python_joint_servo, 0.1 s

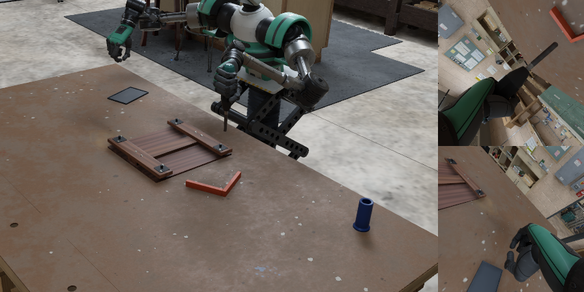R joints 85 52 -50 108 64 -84 32, 586 -185 937, 0 0 -100, 97 26 0, 0, tips 17 36 107, 18 58 108, 7 43 74, -10 40 66, -22 39 60. L joints 68 57 -31 100 1 -80 -38, 637 513 1061, 16 98 -9, -97 18 19, 0, tips 36 -65 102, 20 -36 70, 6 -34 70, -9 -30 67, -21 -28 66. Torso joints 142. Base. Camera 1738 1623 1714, -60 -65 -47, -75 66 5
right.servo_j([1.475, 0.907, -0.881, 1.891, 1.115, -1.472, 0.556])
right.gripper.move(0.000)
right.move_thumb(0.017, 0.036, 0.107)
right.move_index(0.018, 0.058, 0.108)
right.move_middle(0.007, 0.043, 0.074)
right.move_ring(-0.010, 0.040, 0.066)
right.move_little(-0.022, 0.039, 0.060)
left.servo_j([1.189, 0.990, -0.534, 1.747, 0.026, -1.405, -0.657])
left.gripper.move(0.000)
left.move_thumb(0.036, -0.065, 0.102)
left.move_index(0.020, -0.036, 0.070)
left.move_middle(0.006, -0.034, 0.070)
left.move_ring(-0.009, -0.030, 0.067)
left.move_little(-0.021, -0.028, 0.066)
torso.move(0.142)
base.move(0.000, 0.000, 0.000)

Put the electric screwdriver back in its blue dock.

right.servo_j([1.476, 0.906, -0.882, 1.894, 1.113, -1.475, 0.559])
right.move_thumb(0.017, 0.037, 0.106)
right.move_index(0.018, 0.057, 0.108)
right.move_middle(0.006, 0.044, 0.073)
right.move_little(-0.021, 0.039, 0.060)
left.servo_j([1.189, 0.992, -0.528, 1.748, 0.036, -1.407, -0.658])
left.move_thumb(0.034, -0.070, 0.098)
left.move_index(0.022, -0.044, 0.053)
left.move_middle(0.005, -0.045, 0.056)
left.move_ring(-0.010, -0.040, 0.051)
left.move_little(-0.022, -0.041, 0.047)
base.move(-0.009, 0.034, 0.001)
